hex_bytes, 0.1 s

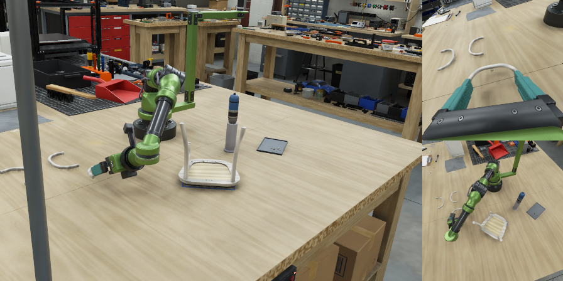R -264 545 1142, -58 52 63, 75 3 67, 92. Camera 596, 2 36 93, 100 -6 0

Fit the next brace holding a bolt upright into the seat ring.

8E280777087F77E8AD000
